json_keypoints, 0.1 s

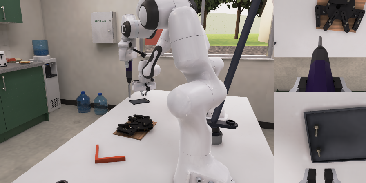R 551 -557 50, 0 0 -100, 78 63 0, 12. L 503 -113 357, 2 0 -100, 0 100 0, 34. Camera 17 1080 545, 33 -91 -26, -94 -34 -1
{"right": {"points": [551.3, -557.0, 169.8, 538.5, -566.8, 49.8, 563.4, -546.8, 49.8]}, "left": {"points": [500.5, -112.6, 477.0, 502.8, -86.0, 356.9, 502.7, -139.9, 357.1]}}

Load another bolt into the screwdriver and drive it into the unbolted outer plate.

{"right": {"points": [551.4, -556.1, 165.8, 537.7, -567.3, 45.8, 564.9, -545.4, 45.7]}, "left": {"points": [502.2, -112.9, 478.7, 504.6, -91.2, 358.6, 504.6, -135.1, 358.8]}}
